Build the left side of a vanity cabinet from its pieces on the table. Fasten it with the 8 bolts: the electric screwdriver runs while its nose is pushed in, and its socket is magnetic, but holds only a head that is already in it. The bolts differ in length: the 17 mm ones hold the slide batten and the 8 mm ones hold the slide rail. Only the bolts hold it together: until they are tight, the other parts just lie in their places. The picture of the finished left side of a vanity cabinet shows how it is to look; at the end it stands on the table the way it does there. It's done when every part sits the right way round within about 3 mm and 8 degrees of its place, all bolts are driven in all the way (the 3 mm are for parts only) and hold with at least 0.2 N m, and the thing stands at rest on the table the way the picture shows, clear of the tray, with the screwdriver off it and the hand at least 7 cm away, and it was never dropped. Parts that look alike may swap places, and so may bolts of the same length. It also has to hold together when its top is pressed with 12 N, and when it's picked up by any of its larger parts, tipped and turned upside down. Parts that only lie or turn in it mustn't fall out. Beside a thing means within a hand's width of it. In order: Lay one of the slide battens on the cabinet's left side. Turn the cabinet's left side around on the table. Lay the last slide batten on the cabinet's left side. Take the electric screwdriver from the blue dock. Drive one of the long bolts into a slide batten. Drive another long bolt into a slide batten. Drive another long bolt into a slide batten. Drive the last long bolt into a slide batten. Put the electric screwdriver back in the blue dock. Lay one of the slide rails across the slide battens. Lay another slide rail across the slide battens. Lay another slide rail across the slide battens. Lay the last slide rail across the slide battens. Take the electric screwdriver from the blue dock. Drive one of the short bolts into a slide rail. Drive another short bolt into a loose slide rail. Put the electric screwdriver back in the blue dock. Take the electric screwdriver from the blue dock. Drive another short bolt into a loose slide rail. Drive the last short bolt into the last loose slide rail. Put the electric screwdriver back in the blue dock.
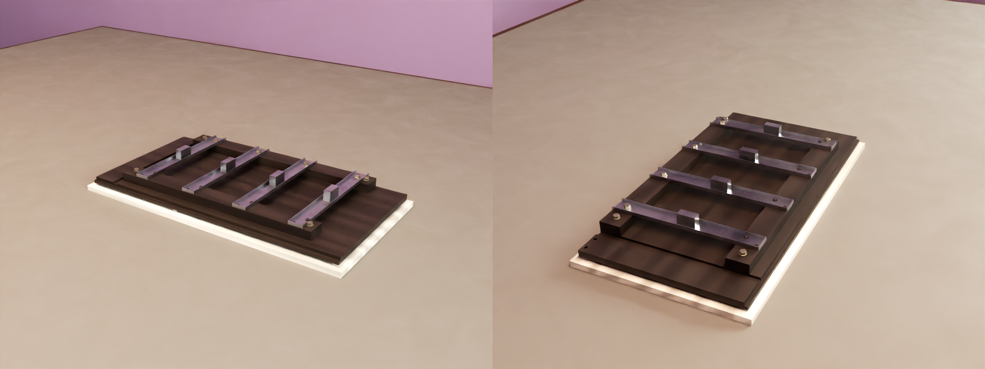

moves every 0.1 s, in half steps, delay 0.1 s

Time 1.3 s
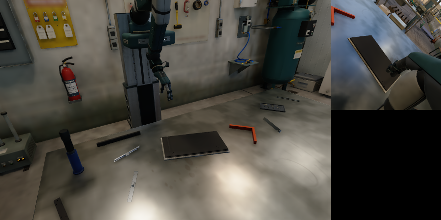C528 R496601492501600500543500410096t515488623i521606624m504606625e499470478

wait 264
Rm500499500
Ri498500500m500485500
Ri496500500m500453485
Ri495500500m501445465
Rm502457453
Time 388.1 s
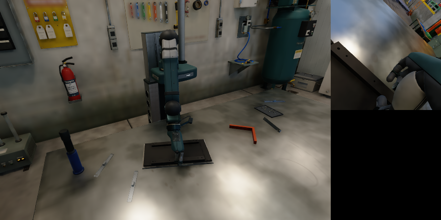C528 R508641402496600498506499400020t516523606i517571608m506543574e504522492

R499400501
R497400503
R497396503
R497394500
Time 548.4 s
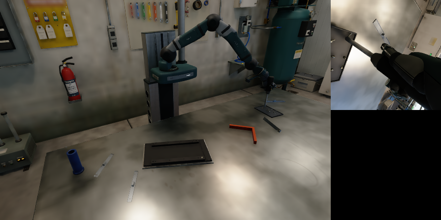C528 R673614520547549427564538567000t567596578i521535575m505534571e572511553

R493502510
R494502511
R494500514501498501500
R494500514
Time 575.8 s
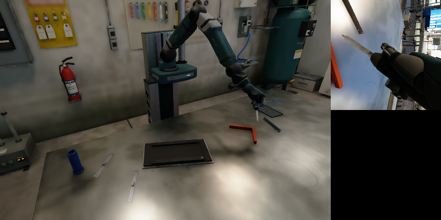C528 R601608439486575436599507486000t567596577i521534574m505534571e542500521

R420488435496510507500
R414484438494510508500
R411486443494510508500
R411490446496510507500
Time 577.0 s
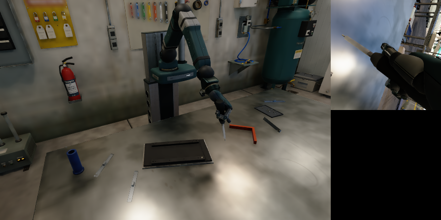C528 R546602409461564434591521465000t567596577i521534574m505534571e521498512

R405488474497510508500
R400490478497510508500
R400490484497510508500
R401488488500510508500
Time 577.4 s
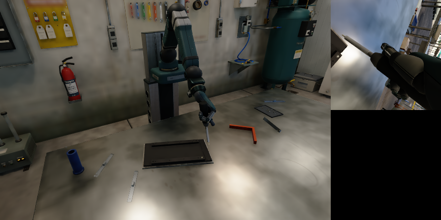C528 R523599405451559436587526458000t567596577i521534574m505534571e513497511

R400488489500510508500
R398490491498510510500
R396492493498510510500
R395492496500510508500
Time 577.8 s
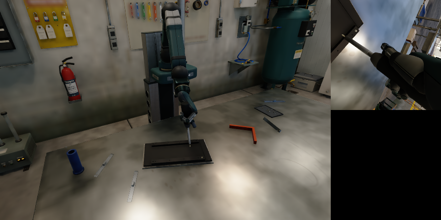C528 R505598403444556438583531453000t567596577i521534574m505534571e506496511

R395492499500510508500
R400492501500510508500
R402496506500510508500
R402500512500510508500
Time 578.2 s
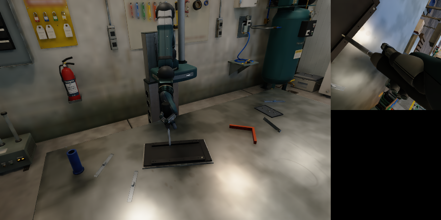C528 R484596404436551442577535447000t567596577i521534574m505534571e499496511

R426514512501508507500
R460528507
R486528502
hold
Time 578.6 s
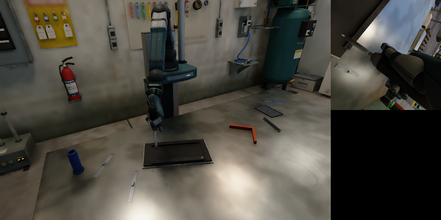C528 R473601405433549445574538444000t567596577i521534574m505534571e495498509

hold
hold
hold
hold
hold
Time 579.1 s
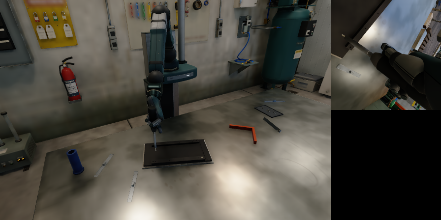C528 R473601405432549445573538444000t567596577i521534574m505534571e495498509

hold
hold
hold
hold
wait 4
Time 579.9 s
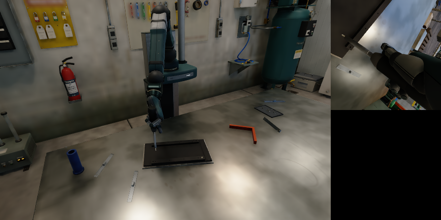C528 R473601405433549445573538444000t567596577i521534574m505534571e495498509

hold
hold
hold
hold
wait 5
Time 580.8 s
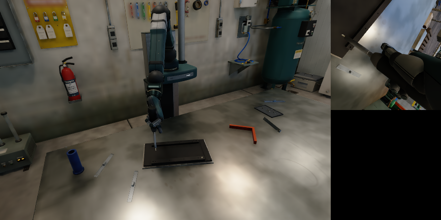C528 R473601405433549445573538444000t567596577i521534574m505534571e495498509

hold
hold
hold
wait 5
R499500484
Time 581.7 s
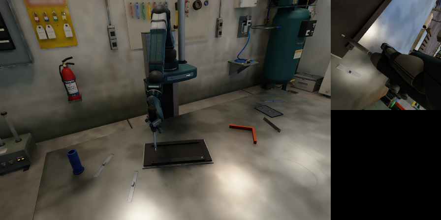C528 R473601405433549445573538444000t567596577i521534574m505534571e495498509

R494502462
R493506446499502499500
R494508443
R497510459
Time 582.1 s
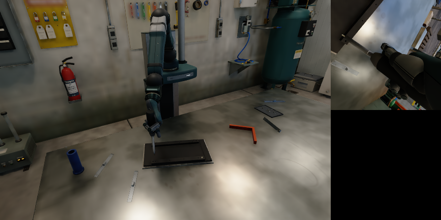C528 R471603394432549445573537443000t567596577i521534574m505534571e494504504

R502512479
R504510493
R504504499
R503504500
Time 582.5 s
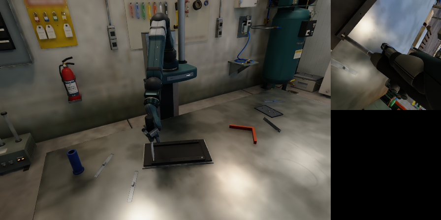C528 R471605393432549445573537443000t567596577i521534574m505534571e493507501

R503504500
R503502500
hold
hold
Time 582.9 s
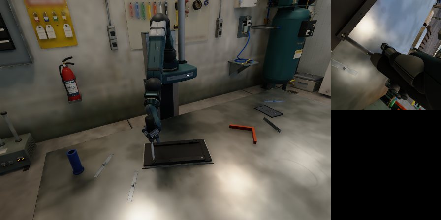C528 R471605393432549445573537443000t567596577i521534574m505534571e494507501

hold
hold
hold
hold
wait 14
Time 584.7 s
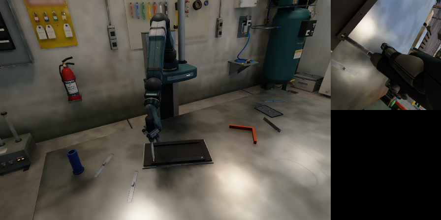C528 R471605393432549445573537443000t567596577i521534574m505534571e494507501

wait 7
R500496500
R500492500
R497492497
R493496496
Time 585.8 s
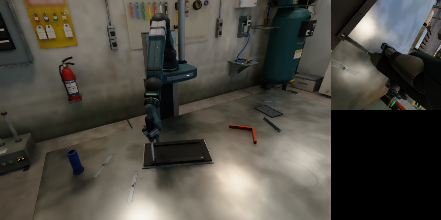C528 R471604392432549445573538443000t567596577i521534574m505534571e493507501

hold
R500500497
hold
hold
R501500501
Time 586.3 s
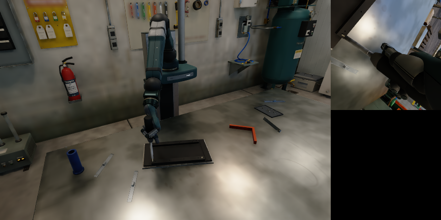C528 R470605392432549445573538443000t567596577i521534574m505534571e493507501

R500502500
hold
hold
hold
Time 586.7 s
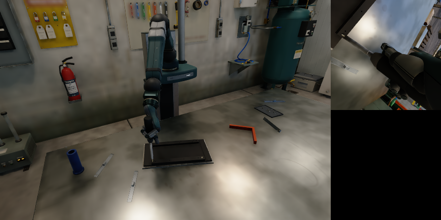C528 R470605392432549445573538443000t567596577i521534574m505534571e493508501

hold
hold
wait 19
R501496501
R501494501
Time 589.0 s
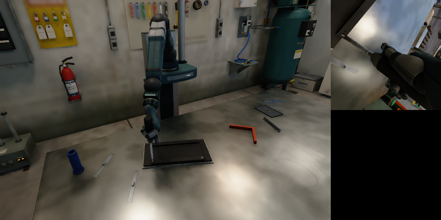C528 R470605392432549445573538443000t567596577i521534574m505534571e493508501

R503494500
R503496500
R503498500
hold
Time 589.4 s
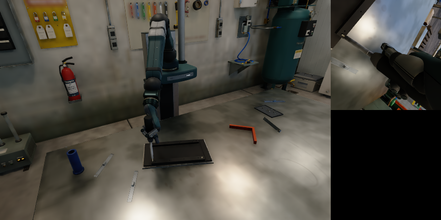C528 R470604392432549445573538443000t567596577i521534574m505534571e493507501

R503500500
R503502500
R501504501
R500502500
hold
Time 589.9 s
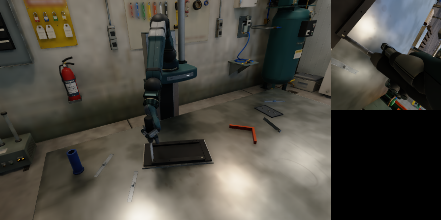C528 R470605392432549445573538443000t567596577i521534574m505534571e493508501

hold
hold
hold
hold
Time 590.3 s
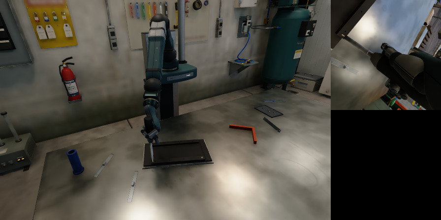C528 R470605392432549445573538443000t567596577i521534574m505534571e493508501

R501500501
hold
hold
hold
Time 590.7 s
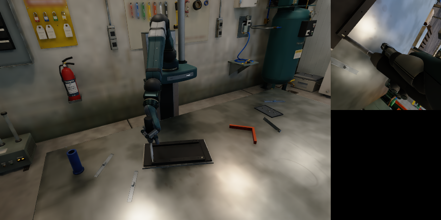C528 R470605392432549445573537443000t567596577i521534574m505534571e493508501

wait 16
R503500500
R503504500
R503506500
R501506501
hold
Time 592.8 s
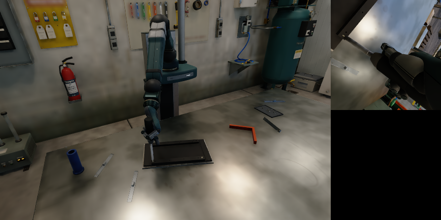C528 R470607392432549445573538443000t567596577i521534574m505534571e493509500

R503500503
R501500501
R503502500
hold
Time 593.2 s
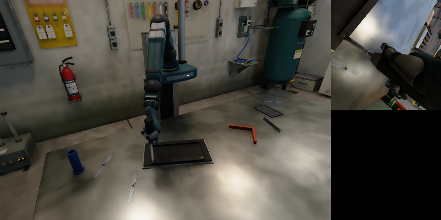C528 R470607392432549445573537443000t567596577i521534574m505534571e493509500

R503500500
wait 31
R501496501
R501494501
R503494500
R501496499
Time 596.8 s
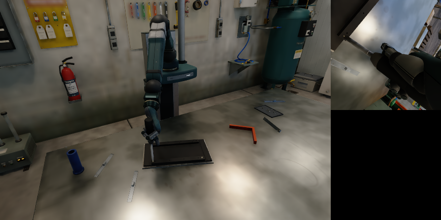C528 R470607392432549445573537443000t567596577i521534574m505534571e493509500

hold
R501500499
hold
R503502500
